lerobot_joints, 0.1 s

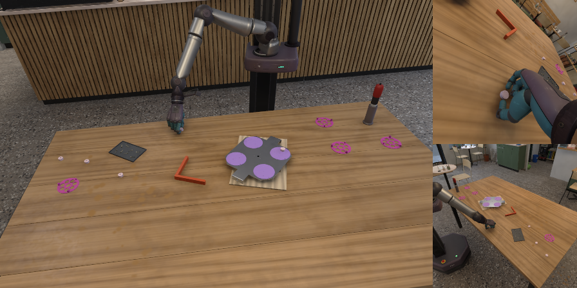R joints 68 69 28 77 19 18 -79, 509 -399 -4, 0 0 -100, 100 -1 0, 17, tips 17 24 107, 17 69 107, 6 44 74, -10 40 66, -21 39 59. Torso joints 680. Base. Camera 1680 -10 877, -77 -14 -62, -14 99 -4
{"j1.pos": 68.5, "j2.pos": 69.3, "j3.pos": 28.2, "j4.pos": 77.2, "j5.pos": 19.5, "j6.pos": 18.2, "j7.pos": -79.5, "grip.pos": 18, "thumb_x.pos": 16.9, "thumb_y.pos": 24.2, "thumb_z.pos": 106.6, "index_x.pos": 17.3, "index_y.pos": 69.2, "index_z.pos": 107.4, "middle_x.pos": 6.4, "middle_y.pos": 43.6, "middle_z.pos": 74.2, "ring_x.pos": -9.8, "ring_y.pos": 40.2, "ring_z.pos": 65.9, "little_x.pos": -21.3, "little_y.pos": 39.1, "little_z.pos": 59.3, "t1.pos": 679.8, "forward.pos": 0.0, "left.pos": 0.0, "turn_left.pos": 0.0}

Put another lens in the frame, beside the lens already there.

{"j1.pos": 68.6, "j2.pos": 69.7, "j3.pos": 28.3, "j4.pos": 77.0, "j5.pos": 19.4, "j6.pos": 18.2, "j7.pos": -79.7, "grip.pos": 18, "thumb_x.pos": 16.9, "thumb_y.pos": 24.1, "thumb_z.pos": 106.6, "index_x.pos": 16.1, "index_y.pos": 70.0, "index_z.pos": 109.0, "middle_x.pos": 6.4, "middle_y.pos": 43.6, "middle_z.pos": 74.3, "ring_x.pos": -9.8, "ring_y.pos": 40.2, "ring_z.pos": 65.9, "little_x.pos": -20.7, "little_y.pos": 39.0, "little_z.pos": 58.9, "t1.pos": 679.8, "forward.pos": 0.0, "left.pos": 0.0, "turn_left.pos": 0.0}
